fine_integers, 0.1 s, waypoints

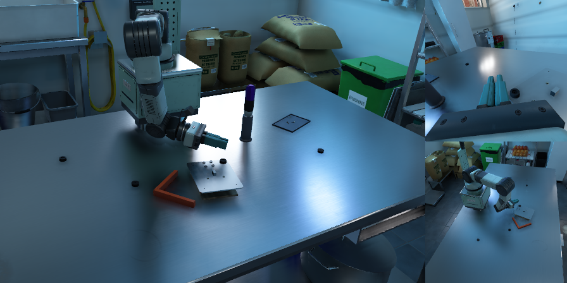R 393 50 85, 65 74 -17, 75 -66 0, 6. Camera 1450 -645 749, -75 47 -46, 50 86 6
39312,5028,8493,-18885,-8453,-15855,607

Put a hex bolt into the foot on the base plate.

40560,4029,8294,-18898,-8541,-15770,0
